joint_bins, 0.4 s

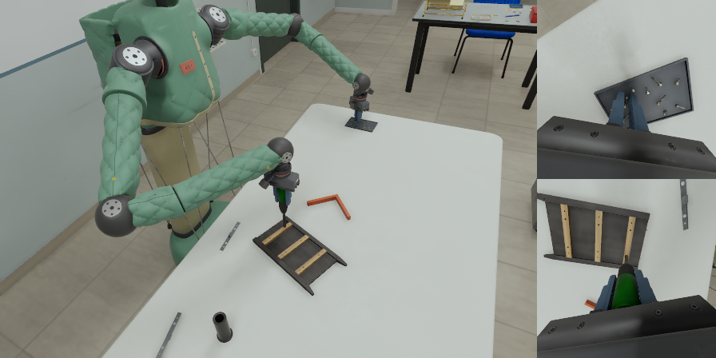R joints 50 54 -63 118 67 -95 -32, 649 -256 165, 0 -1 -100, -100 0 0, 31. L joints 47 71 -71 94 74 -68 76, 674 587 15, 0 0 -100, 79 -62 0, 10. Torso joints 769. Camera 1070 -1028 1011, -40 65 -65, 88 46 -8

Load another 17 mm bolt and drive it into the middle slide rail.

128 128 128 128 128 128 128 0 122 127 135 128 126 126 127 23 128
